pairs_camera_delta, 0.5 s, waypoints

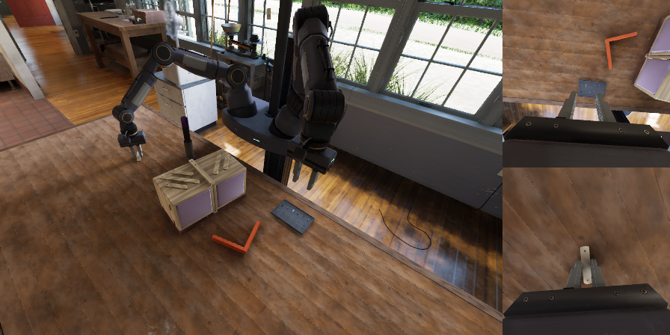R -565 -62 1120, -4 75 66, -93 21 -30, 15. L 146 38 628, -5 76 65, -76 -45 47, 36. Base. Camera 725, 5 -76 -65

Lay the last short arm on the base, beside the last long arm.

R: position x=+5 y=-14 z=-14 rotation rx=+0.1 ry=+0.4 rz=+0.3 grip=-15 | L: position x=+0 y=+0 z=+0 | base forward=+0 left=+0 turn_left=+0.0
